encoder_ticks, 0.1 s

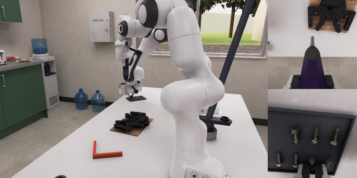R joints 2 37 -14 120 20 26 14, 616 -492 19, 0 0 -100, 66 75 0, 8. L joints 38 17 10 93 -3 71 49, 504 -113 355, 0 0 -100, 0 100 0, 34. Camera 17 1080 545, 33 -91 -26, -94 -34 -1
2076,2468,1886,3408,2275,2340,2211,8,2482,2243,2162,3101,2012,2851,2606,34

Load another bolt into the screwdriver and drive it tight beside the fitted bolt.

2074,2473,1889,3407,2276,2337,2209,9,2482,2242,2163,3099,2012,2853,2606,24
